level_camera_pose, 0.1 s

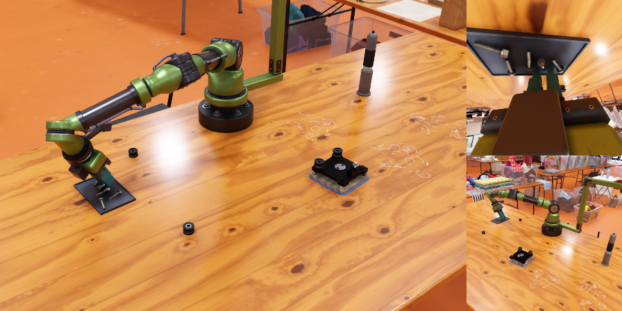R -314 791 1113, 26 87 42, -85 0 53, 13. Camera 815, 1 54 84, 100 -1 0
R421698528526587542415500553013

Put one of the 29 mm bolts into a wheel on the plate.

R421699528
